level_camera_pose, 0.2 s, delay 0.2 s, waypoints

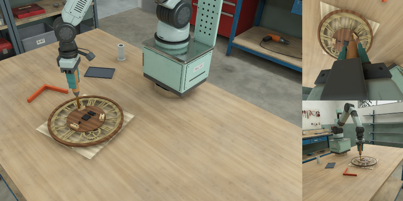R -295 616 899, -1 100 0, 7 0 100, 34. Camera 791, 1 62 79, 100 -2 0
R426654475499600500507500600034

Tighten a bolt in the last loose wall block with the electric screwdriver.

R426654475499600500509500600000
